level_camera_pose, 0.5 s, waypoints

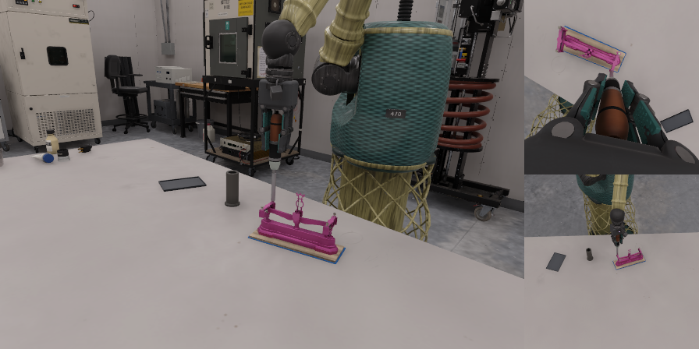R 39 190 815, -1 100 1, -92 -1 40, 28. Camera 429, 1 32 95, 100 -3 0
R510548454499600501408499540028

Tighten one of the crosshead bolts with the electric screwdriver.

R510548454500600501408499540000
